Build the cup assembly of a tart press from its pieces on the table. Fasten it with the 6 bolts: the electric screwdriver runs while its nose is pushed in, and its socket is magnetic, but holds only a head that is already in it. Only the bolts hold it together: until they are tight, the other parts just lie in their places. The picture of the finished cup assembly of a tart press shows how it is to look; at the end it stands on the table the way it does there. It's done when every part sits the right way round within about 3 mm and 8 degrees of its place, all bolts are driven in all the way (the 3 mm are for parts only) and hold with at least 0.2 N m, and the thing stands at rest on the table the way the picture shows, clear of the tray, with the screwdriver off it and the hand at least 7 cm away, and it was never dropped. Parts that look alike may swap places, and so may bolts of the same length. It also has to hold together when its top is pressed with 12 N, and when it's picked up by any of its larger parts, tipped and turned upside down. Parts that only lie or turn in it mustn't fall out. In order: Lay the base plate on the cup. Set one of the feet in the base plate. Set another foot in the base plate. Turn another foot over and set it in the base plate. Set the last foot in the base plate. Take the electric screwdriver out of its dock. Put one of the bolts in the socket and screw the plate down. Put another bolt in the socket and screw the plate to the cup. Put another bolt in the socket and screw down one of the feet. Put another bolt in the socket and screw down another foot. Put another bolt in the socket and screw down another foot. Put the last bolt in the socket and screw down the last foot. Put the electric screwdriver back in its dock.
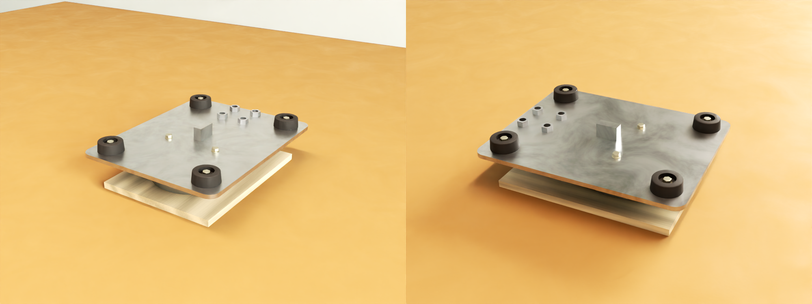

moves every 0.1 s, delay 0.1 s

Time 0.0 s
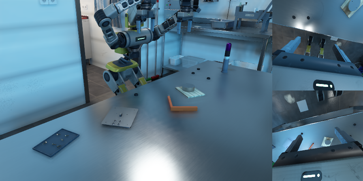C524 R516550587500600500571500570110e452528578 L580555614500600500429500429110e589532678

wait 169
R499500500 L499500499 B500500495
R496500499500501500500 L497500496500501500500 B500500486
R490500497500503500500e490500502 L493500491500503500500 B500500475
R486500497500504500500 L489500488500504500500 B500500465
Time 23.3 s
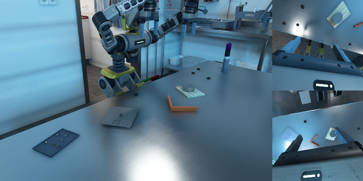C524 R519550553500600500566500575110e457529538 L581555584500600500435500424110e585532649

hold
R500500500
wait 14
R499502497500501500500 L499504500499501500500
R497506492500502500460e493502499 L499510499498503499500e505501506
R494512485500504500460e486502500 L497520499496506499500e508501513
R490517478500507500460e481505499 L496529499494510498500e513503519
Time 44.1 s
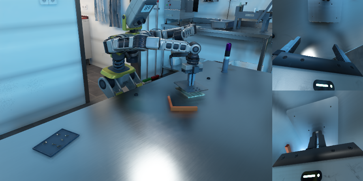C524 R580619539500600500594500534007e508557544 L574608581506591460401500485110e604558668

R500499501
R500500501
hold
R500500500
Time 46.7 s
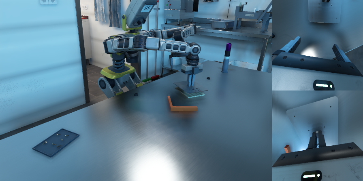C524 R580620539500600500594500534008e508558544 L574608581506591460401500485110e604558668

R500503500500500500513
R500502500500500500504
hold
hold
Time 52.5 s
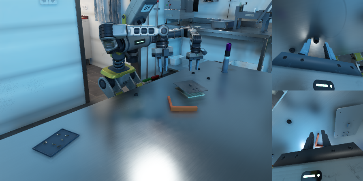C524 R534594535507599486592499540026e459541530 L605623620500600500406500466044e606564692

R465486497498499500500 L501501501
R475490498
R485494499
R492497500
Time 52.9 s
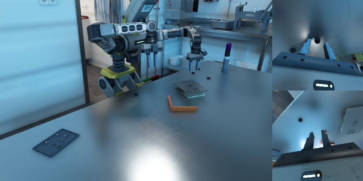C524 R523589535507599485591500541026e448543531 L605623620500600500406500466044e606564692

R497499500500500500500
R500500500
hold
hold
hold
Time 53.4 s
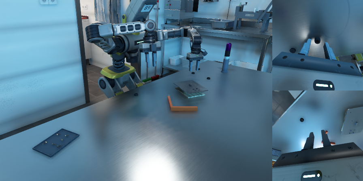C524 R522589535507599485591500541026e447543531 L605623620500600500406500466044e606564692

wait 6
L500503500
L500508501
L500512501
L500513501500500500493
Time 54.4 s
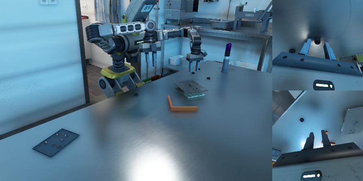C524 R522589535507599485591500541026e448543531 L605626621500600500406500466044e606565692

L500510500
L500506500
L500503500
hold
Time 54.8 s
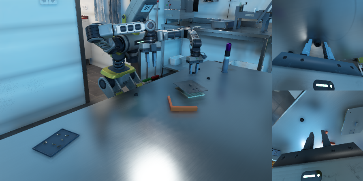C524 R522589535507599485591500541026e448543531 L605629621500600500406500466037e606566692

L500501500500500500479
hold
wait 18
R498503499 L500499500
R495507498499499500500 L500494499
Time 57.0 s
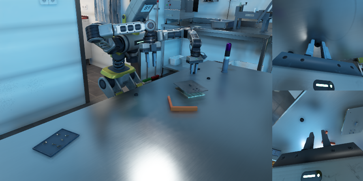C524 R522589535507599484591500541026e447543531 L605629621500600500406500466022e606566692

R490515496499499500518 L498486497
R486524493499498500500 L496477493
R481534490499497500500 L493472487
R477540488499496499500 L488471479500501500500
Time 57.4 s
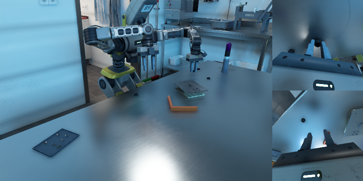C524 R517597532508598483590500543044e441550530 L604622619500600500406500466022e606563690

R475542488499496499500e469527503 L483475471500502500500
R475541489499496499500 L478481465500502500500e498486463
R478536490499497499500 L476488460500502500500
R481530492499498500500 L474494455500502500500
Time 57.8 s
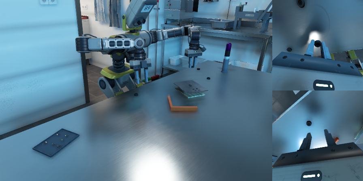C524 R507614528510598482588500548044e428560531 L596612606500600500405500469022e605557675

R487521494 L473499454500502500500
R492512496 L472498454499502500500
R496506498500499500500 L472498455499502500500
L472499455500503500500
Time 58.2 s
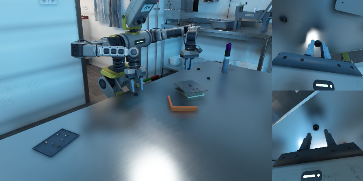C524 R502622525510598482587500549044e424565533 L584611586500600501404500472022e599557654

R500500500500500500500 L473500455e475498455
L473500455499502500500
L473500456499502500500
L474502457499502500500
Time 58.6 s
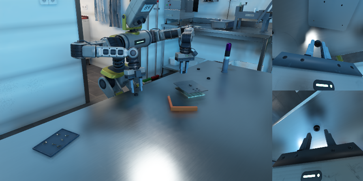C524 R502623525510598482587500550044e424565533 L573611567500600501403500475022e587557634

L478505463499502499500
L483509471499502499500
L488512480
L494512489
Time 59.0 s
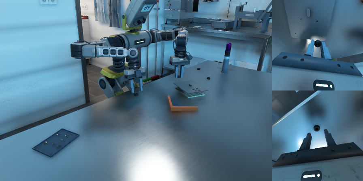C524 R502623525510598482587500550044e424565533 L564613553500600501403501477022e575560623

L498509495
L500506499
hold
hold
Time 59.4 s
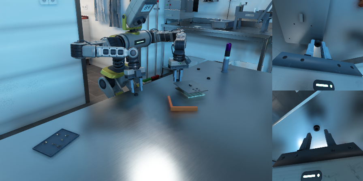C524 R502623525510598482587500550044e424565533 L563617551501600500403501478022e575562622

hold
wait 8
L500501500
L500503500
L500506500
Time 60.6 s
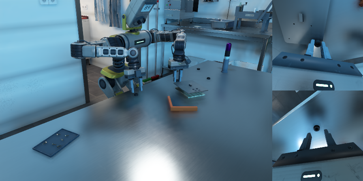C524 R502623525510598482587500550044e424565533 L563617551501600500403501477022e575562622

L501507500
L501505500
L500504500500501500505
hold
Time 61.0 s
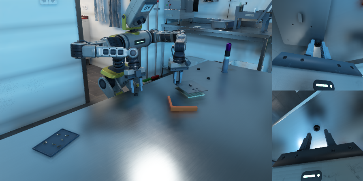C524 R502623525510598482587500550044e424565533 L563620551501600500402501478022e575563622

L500501500500500500514
L500500500500500500508
hold
hold
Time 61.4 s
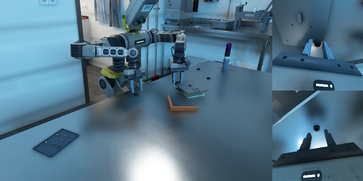C524 R502623525510598482587500550044e424565533 L563620551500600500402501478031e575563622

L500501500500500500503
hold
hold
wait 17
R499504500
